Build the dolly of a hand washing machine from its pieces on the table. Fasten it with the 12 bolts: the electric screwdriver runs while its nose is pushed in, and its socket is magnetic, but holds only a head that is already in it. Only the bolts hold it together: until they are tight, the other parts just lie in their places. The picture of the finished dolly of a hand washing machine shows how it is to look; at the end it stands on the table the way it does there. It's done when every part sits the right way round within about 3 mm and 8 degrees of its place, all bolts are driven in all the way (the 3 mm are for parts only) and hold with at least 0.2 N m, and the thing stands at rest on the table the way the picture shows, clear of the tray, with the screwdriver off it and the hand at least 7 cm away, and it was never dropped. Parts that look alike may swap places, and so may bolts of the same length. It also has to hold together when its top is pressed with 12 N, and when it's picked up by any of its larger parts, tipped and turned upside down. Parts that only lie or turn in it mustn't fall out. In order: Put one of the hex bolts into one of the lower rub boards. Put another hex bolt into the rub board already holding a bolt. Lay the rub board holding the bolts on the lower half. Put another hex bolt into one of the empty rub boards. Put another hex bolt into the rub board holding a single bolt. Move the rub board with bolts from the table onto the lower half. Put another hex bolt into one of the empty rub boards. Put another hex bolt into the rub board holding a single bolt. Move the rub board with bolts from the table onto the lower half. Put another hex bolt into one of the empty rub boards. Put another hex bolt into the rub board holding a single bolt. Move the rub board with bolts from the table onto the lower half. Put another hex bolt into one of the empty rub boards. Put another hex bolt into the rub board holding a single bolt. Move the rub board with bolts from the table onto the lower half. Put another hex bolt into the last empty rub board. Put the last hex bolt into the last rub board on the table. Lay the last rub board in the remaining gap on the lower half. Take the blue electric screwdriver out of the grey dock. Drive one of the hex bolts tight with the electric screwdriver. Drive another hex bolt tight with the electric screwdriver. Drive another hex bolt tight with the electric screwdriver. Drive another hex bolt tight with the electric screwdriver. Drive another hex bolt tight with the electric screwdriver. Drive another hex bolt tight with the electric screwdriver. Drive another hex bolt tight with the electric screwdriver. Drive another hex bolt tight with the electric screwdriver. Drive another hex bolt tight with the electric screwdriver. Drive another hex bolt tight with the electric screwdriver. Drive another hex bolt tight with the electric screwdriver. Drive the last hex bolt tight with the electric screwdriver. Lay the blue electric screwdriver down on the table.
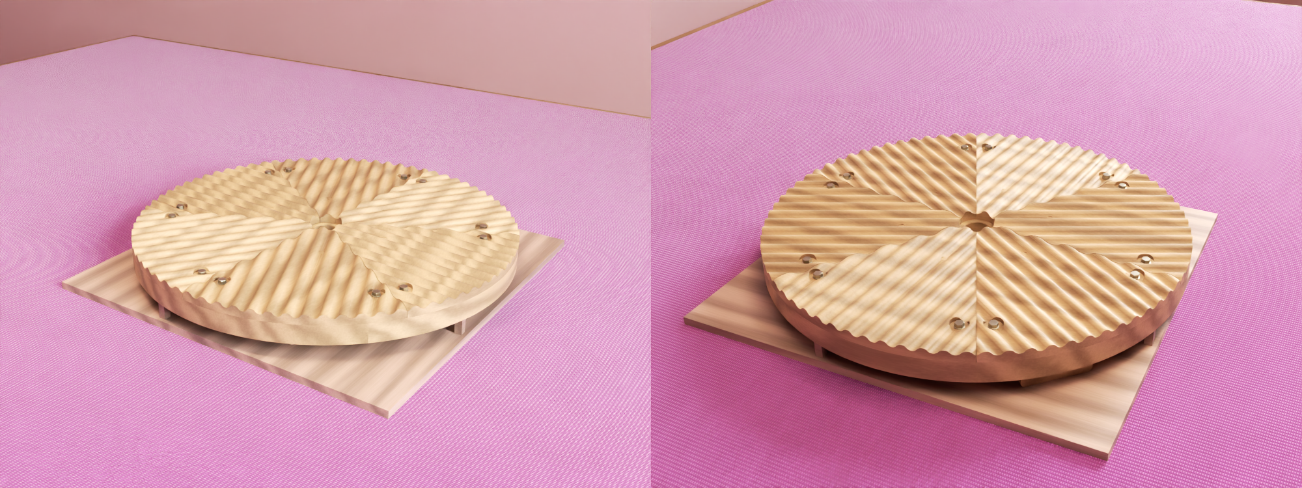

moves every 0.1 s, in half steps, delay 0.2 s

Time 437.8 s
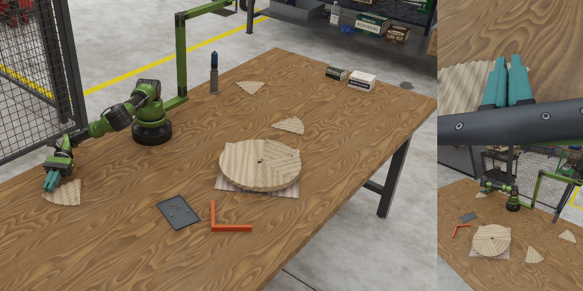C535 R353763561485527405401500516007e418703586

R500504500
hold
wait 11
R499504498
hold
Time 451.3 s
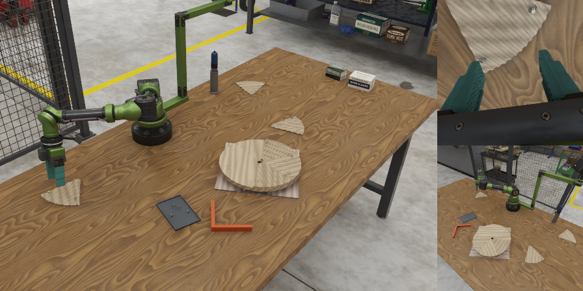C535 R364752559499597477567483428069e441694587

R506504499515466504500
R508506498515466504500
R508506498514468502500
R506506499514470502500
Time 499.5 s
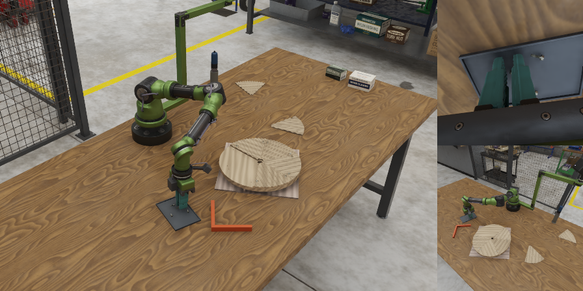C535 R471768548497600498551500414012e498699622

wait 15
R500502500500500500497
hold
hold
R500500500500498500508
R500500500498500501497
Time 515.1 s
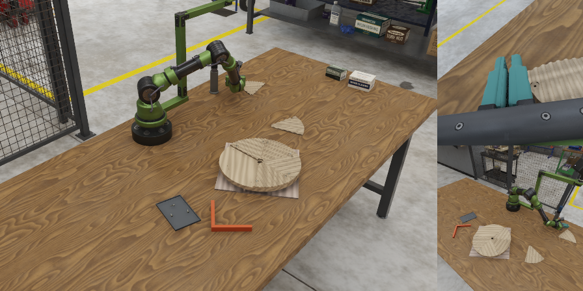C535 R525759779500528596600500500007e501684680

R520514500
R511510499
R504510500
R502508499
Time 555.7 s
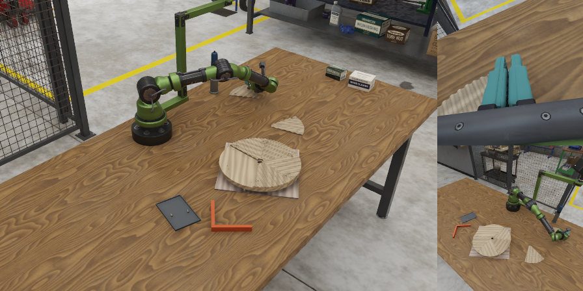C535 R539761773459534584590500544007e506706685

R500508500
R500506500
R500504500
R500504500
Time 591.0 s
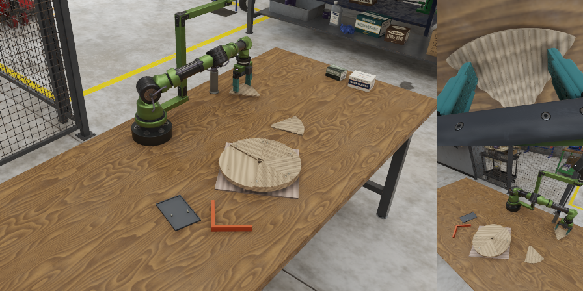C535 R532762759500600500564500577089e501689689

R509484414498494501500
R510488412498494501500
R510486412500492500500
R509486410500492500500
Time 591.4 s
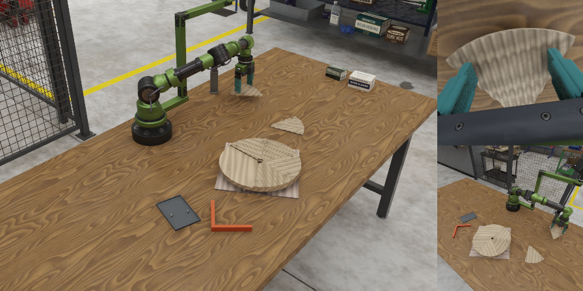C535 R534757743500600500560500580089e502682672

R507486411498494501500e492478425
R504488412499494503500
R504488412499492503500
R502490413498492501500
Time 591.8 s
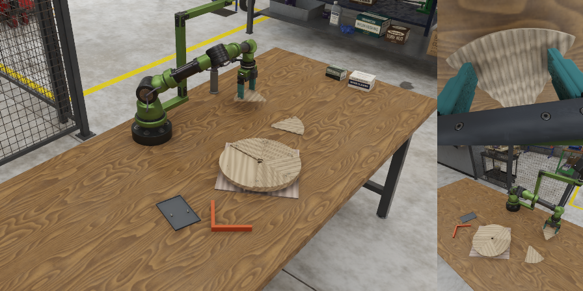C535 R535754724500600500556500583089e500677655

R500488414500494500500
R499490412500494500500
R498490410498492501500e469486437
R497490413498492501500
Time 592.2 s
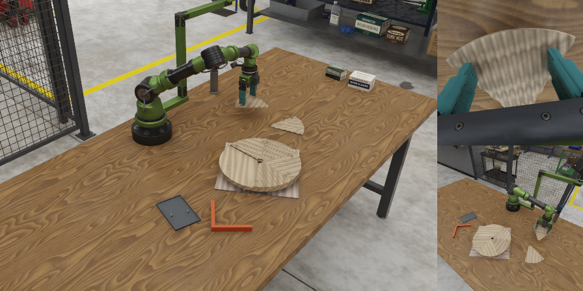C535 R535751705500600500551500586089e494671641

R495492412498494501500
R495494412500494500500
R495494412500494500500e459492444
R493492413499492503500
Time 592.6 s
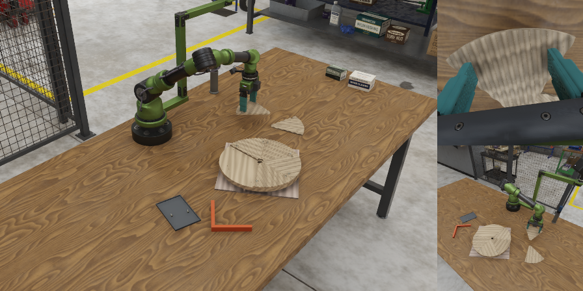C535 R534749686500600500546500589089e485668628

R492492411499492503500
R491494409500494500500
R489494410500494500500e451496456
R486494412498494501500
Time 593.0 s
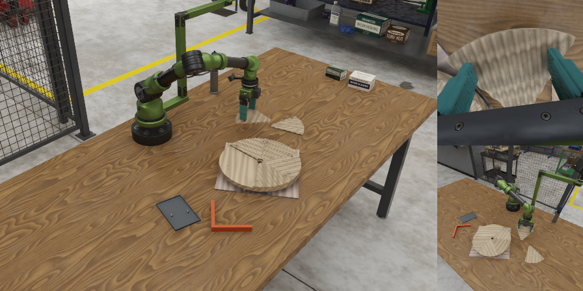C535 R533748667500600500541500591089e475666618

R486496412498492501500
R486496412500492500500
R484498413500494500500e453502469
R480498414498494501500
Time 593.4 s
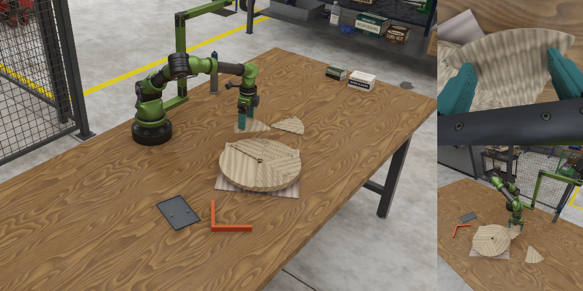C535 R530747647500600500536500593089e464666610

R480498414498492501500
R479498413500494500500e456504476
R478500413500494500500
R478500415500494500500
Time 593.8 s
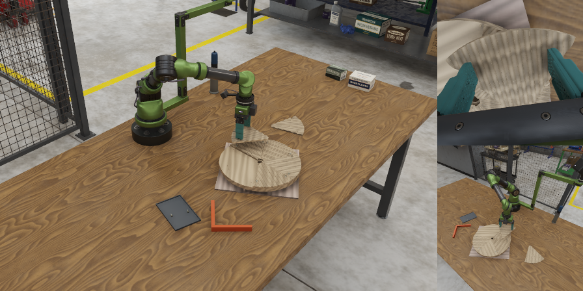C535 R526746629500600500531500595089e454666605

R479500417498494501500
R480500423498494501500e471508485
R482506438500494500500
R489516461500496500500
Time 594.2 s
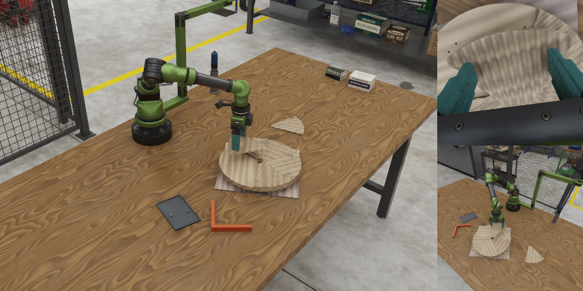C535 R521746611500600500527500596089e446667601

R495518480
R499510494
hold
hold
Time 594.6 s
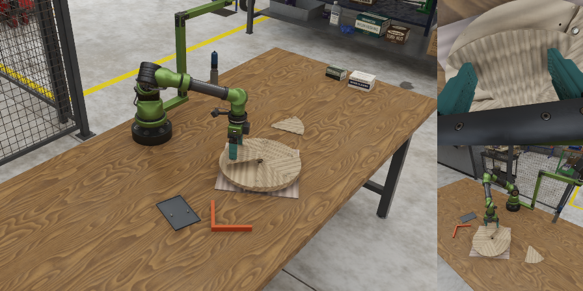C535 R519749603500600501524499597089e445669599

R500500500
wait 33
R497502503
R489508514
R481514522
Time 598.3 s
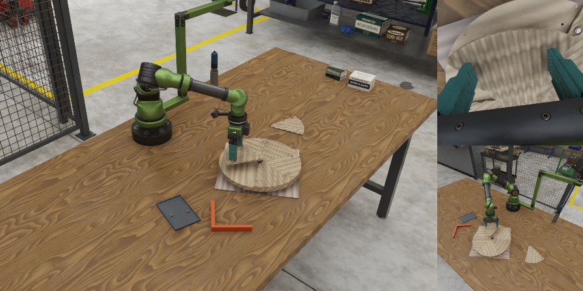C535 R519749603500600500525500597089e445669600

R479516525
R482516524
R485516520
R491516513
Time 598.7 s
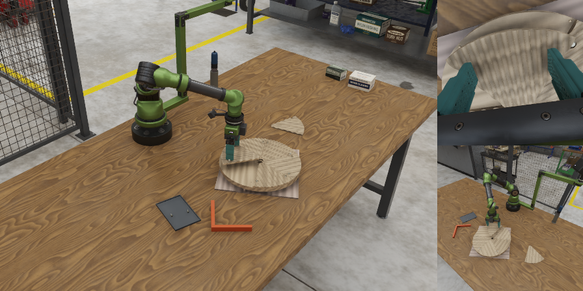C535 R515753608500600500525500597089e442668600

R496518506500498500500
R500516500
R502510499
R504506498e501510493
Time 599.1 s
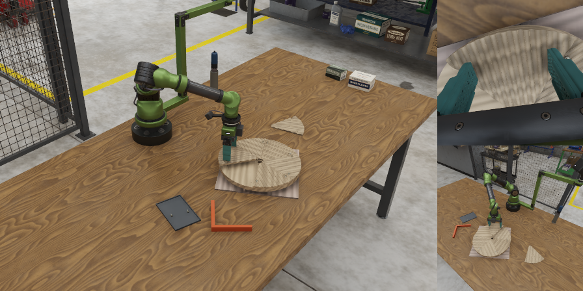C535 R513756610500600500524500597089e443669599

R504504498
R502504499
R502504499
R500504500
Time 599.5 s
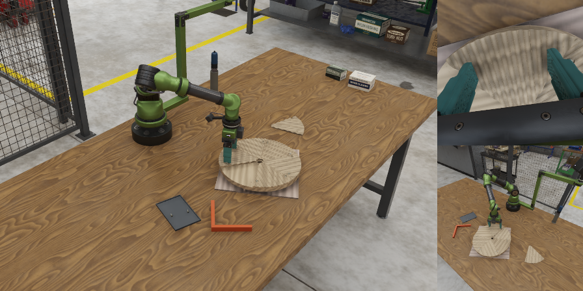C535 R514758610500600500524500597088e443671598

R500504500
R500506500
hold
hold
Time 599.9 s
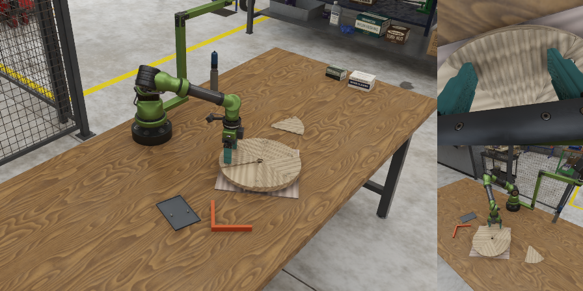C535 R514758610500600500524500597088e443671598

hold
hold
hold
hold
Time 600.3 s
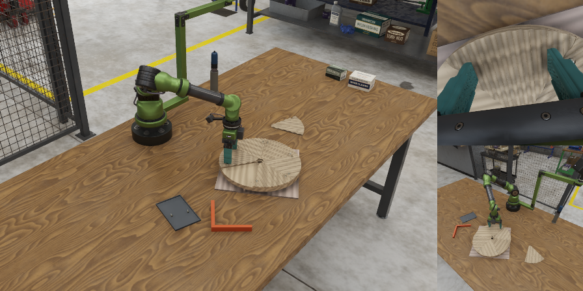C535 R514758610500600500524500597088e443671598

R500504500500500500490
R500502500
R498500501500502500480
hold
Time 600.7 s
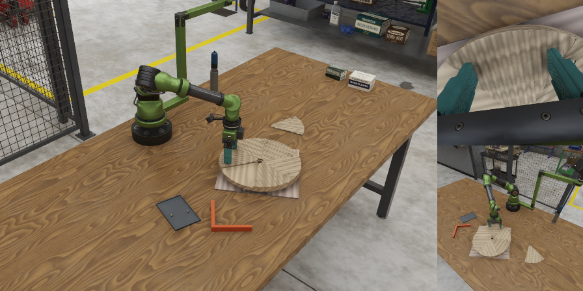C535 R514758610500600501524499597088e443671598

R500496500
hold
hold
hold
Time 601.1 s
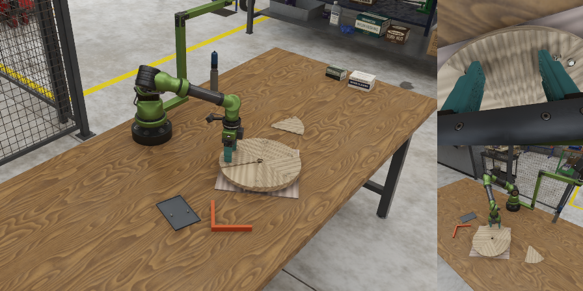C535 R514758610500600501524500597068e443671598

hold
hold
hold
hold
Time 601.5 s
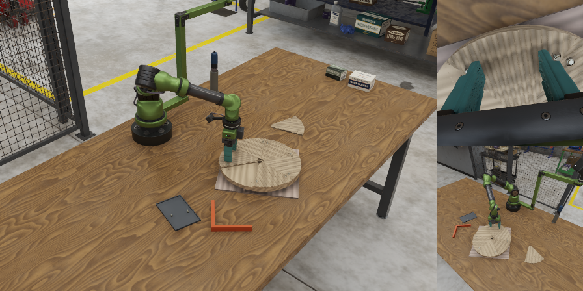C535 R514758610500600501525500597068e443671598

hold
hold
hold
hold
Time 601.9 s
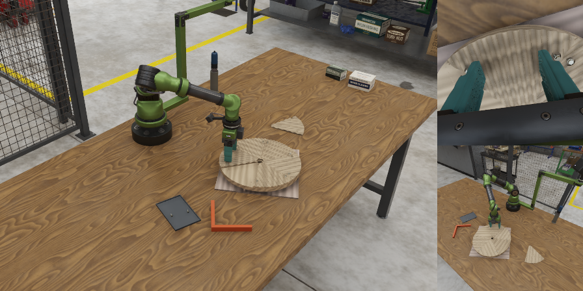C535 R514758610500600501525500597068e443671598

hold
hold
hold
hold
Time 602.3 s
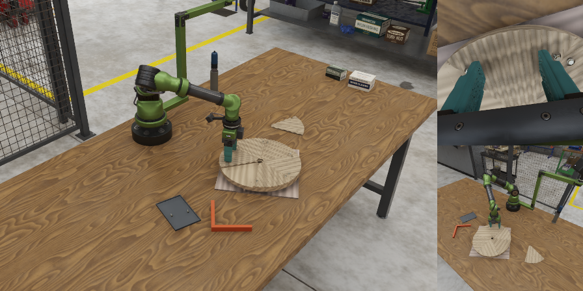C535 R514758610500600501525500597068e443671598

hold
hold
hold
hold
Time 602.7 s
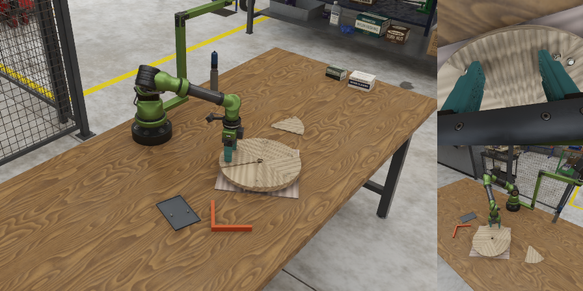C535 R514758610500600501525500597068e443671598

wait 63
R500488500
R499474498500504500460
R497472493498514501460
R493480490498526501460
R491488485499532498500
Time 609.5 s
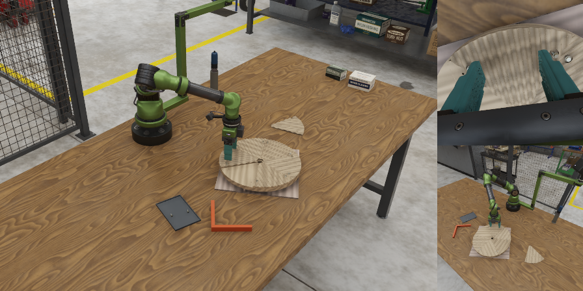C535 R514754610500600500527500596068e442668600

R487494477499536498460e480498500
R486498475499538498463
R486500475500536500500
R485500476500536500500
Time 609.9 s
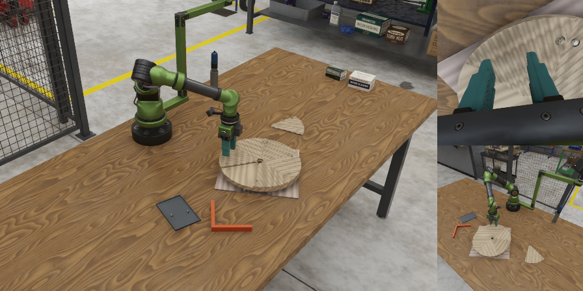C535 R512752606500600499550500587028e438667600

R486498475499538498500
R486498475497538499500
R486498475498536501500e487498500
R486498475500536500500
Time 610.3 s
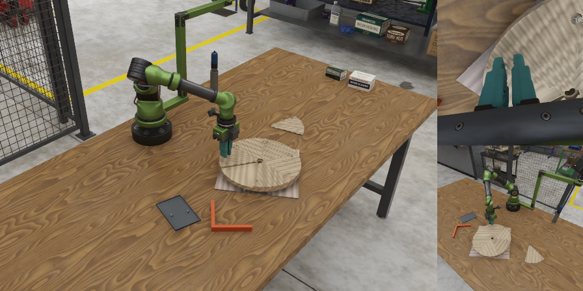C535 R509752601501600499572500570012e436665601

R486500475499536498500
R485500476499536498500
R485500476499536498500
R485498476499538498500
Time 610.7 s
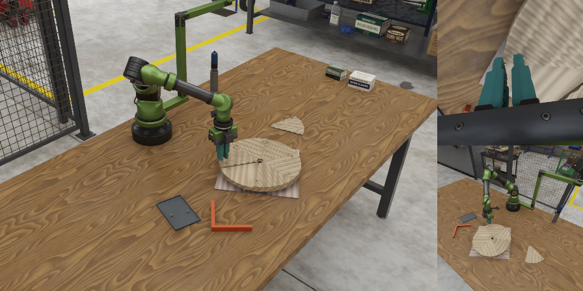C535 R506752595501600498588500548012e433665602

R485498478499538498500
R485500478499536498500e498484514
R485502476500536500500e506478522
R486500475500536500500e508476523
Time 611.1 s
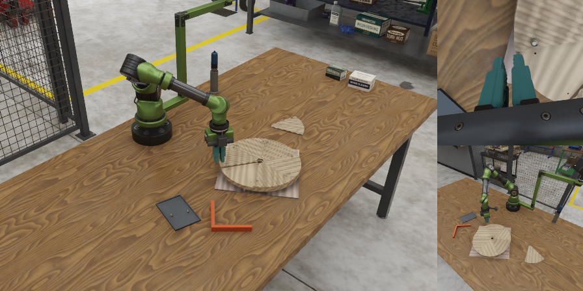C535 R502751590501600497598499521012e431663604

R485500476499536498500e507478521
R485500476497538499500e507480521
R485502476497538499500e509482520
R485502478499536498500e511482519
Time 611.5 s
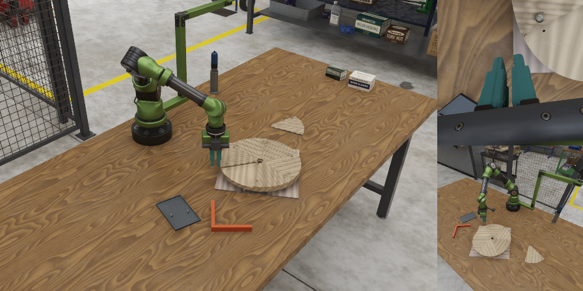C535 R499752585501600496600499494012e433658608

R485502476499536498500e511484519
R485502476499536498500e510486517
R484502479499536498500
R483502477499536498500
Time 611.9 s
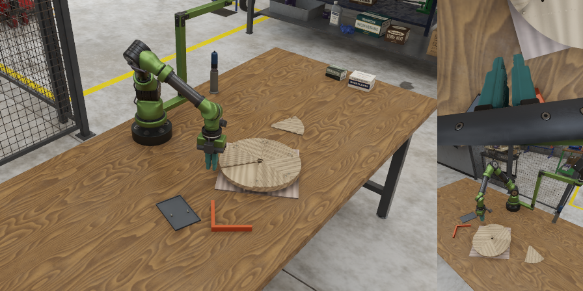C535 R496752580501600495594498467012e435655612

R482502475499536498500
R483502477499538498500
R484502479499538498500
R484502479499536498500
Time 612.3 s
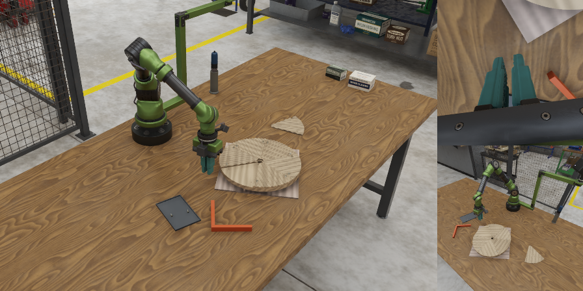C535 R492752575501600494582496442012e435654613

R484502479498536496500
R483502477497536497500
R483504477497536499500
R484504479499536498500e497504495
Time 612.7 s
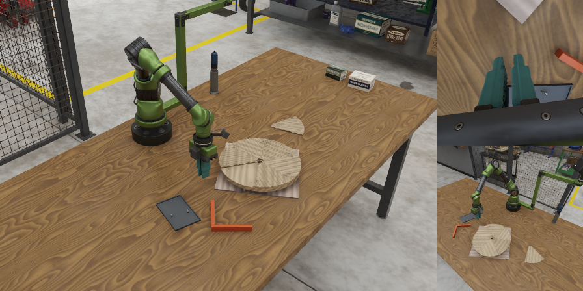C535 R488753571501600493562494422012e435654613

R485502478499538498500
R483502477499538498500
R484504479499536498500
R484504479498536496500
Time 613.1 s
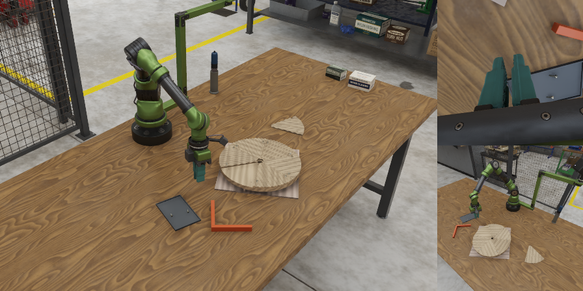C535 R485754566500600492538493408012e435654613

R484504479498536496500
R481506478498536496500
R483506477499536498500e497506493
R484504479499538498500
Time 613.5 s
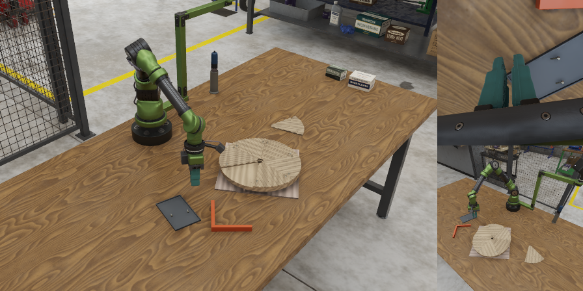C535 R481754561500600491512492401012e435655612

R482504480499538498500
R482504480498536496500
R482504480497536497500
R481504478497536497500
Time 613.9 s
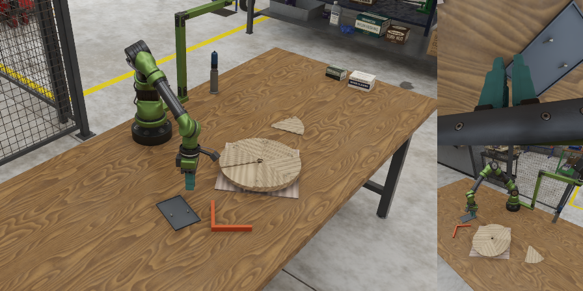C535 R477756557499600491484491402012e435656611

R484504479498536496500
R483506482499536498500e496508491
R482506480499536498500
R482506480498536496500
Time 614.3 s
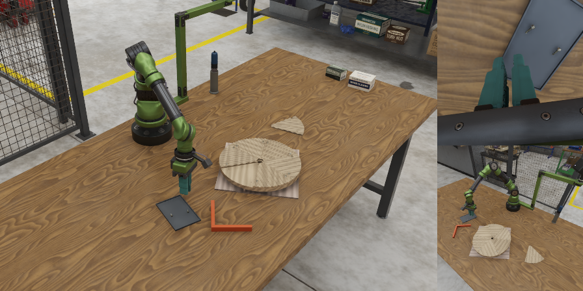C535 R473757552499599490457490410012e435657610

R482506480498536496500
R481506478497538497500
R482506480497538497500
R482506480498536496500
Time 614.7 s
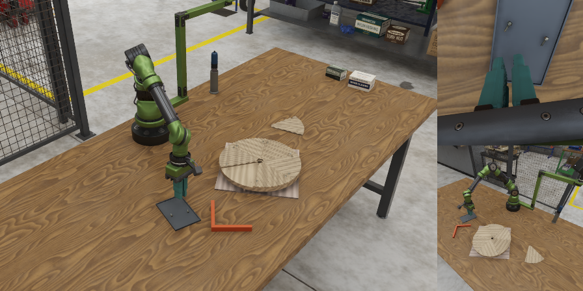C535 R469758548498599489434491425012e435658608

R482506480498536496500
R483506482498536496500e514504498
R483506482497536497500
R484504481497532497500e520502500
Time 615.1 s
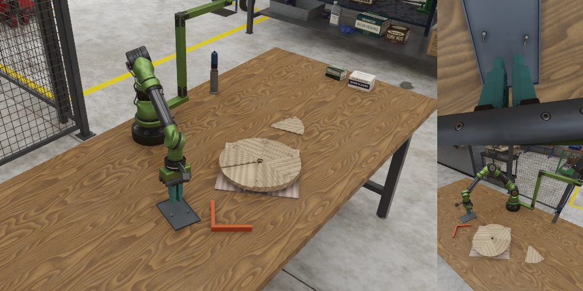C535 R465759543497599489416492446012e437659607

R484504485499526498500e527502501
R490502489499520498500
R494502492499514498500e521500503
hold
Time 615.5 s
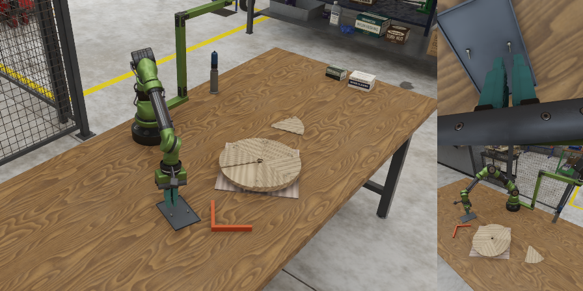C535 R462760540497599488406493466012e441660607

hold
hold
hold
hold
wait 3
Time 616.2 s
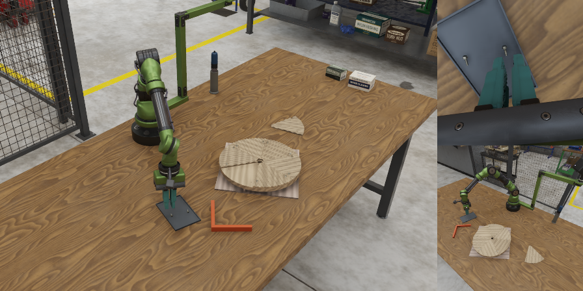C535 R462760539497599488405493471012e443660608

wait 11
R502504495
R507512481e516516488
R510518473
R512520474500498500500e527526483
R508520479
R508518488
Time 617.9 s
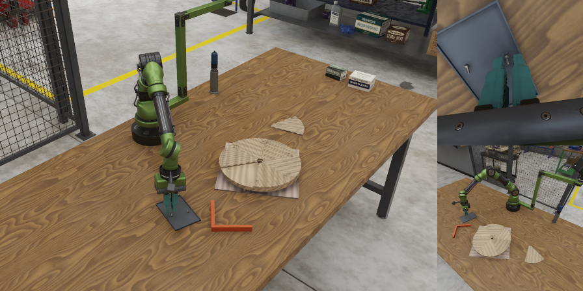C535 R463763535497599488405493470012e447664604

R502516495e515510495
R502510499
R500506500
R500506500e512502501
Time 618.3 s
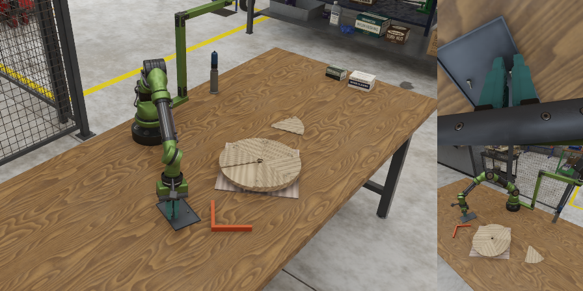C535 R464767533497599488405493470012e450667603

R500506500
hold
hold
hold
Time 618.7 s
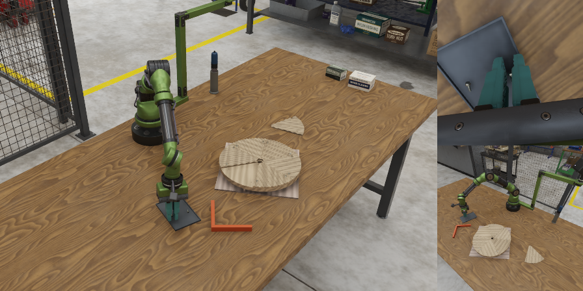C535 R464768533497599488405493470012e451667603

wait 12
R503502501500500500497
Re508500503
R503502501500500500508
R501502502500500500497
hold
